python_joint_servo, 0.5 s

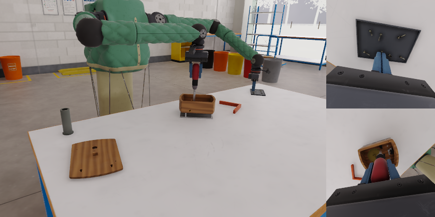R joints 87 20 -90 105 -94 90 -51, 678 107 221, 0 0 -100, -70 -72 0, 35. L joints 30 90 -55 95 88 -65 -139, 563 780 21, 0 0 -100, 58 -81 0, 2. Torso joints 675. Camera 1578 -705 477, -78 53 -34, 56 83 1
right.servo_j([1.521, 0.350, -1.571, 1.840, -1.632, 1.562, -0.883])
right.gripper.move(0.035)
left.servo_j([0.522, 1.572, -0.961, 1.661, 1.531, -1.127, -2.421])
left.gripper.move(0.002)
torso.move(0.675)

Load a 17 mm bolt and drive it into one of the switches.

right.servo_j([1.515, 0.349, -1.575, 1.835, -1.636, 1.558, -0.887])
right.gripper.move(0.001)
left.servo_j([0.526, 1.636, -0.945, 1.836, 1.497, -1.012, -2.417])
left.gripper.move(0.000)
